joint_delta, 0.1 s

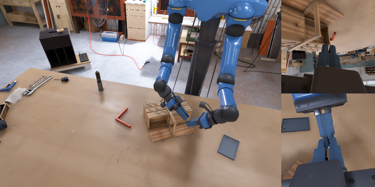R joints -21 51 50 54 -69 -79, 700 199 228, 15 86 -48, 97 -5 23, 10. L joints 16 51 54 48 -104 79, 709 228 198, 15 -70 -69, 97 -3 24, 2. Torso joints 604. Base. Camera 1336 359 948, -60 -44 -67, -58 81 -1

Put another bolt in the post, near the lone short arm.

R499502495500503498500 L500500500500500500498
